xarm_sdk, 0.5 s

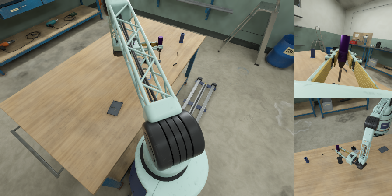R 460 -739 180, -76 -64 2, -64 77 0, 36. Base. Camera 19 149 825, 31 -49 -82, -84 -54 0
arm.set_servo_cartesian([460.3, -738.6, 179.7, 13.4, -89.0, 26.7])
arm.set_gripper_position(172)
base.move(0.0, 0.0, 0.0)

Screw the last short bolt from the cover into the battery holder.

arm.set_servo_cartesian([458.2, -737.7, 162.6, 11.0, -89.0, 29.5])
arm.set_gripper_position(117)
base.move(0.1, -0.1, 0.0)
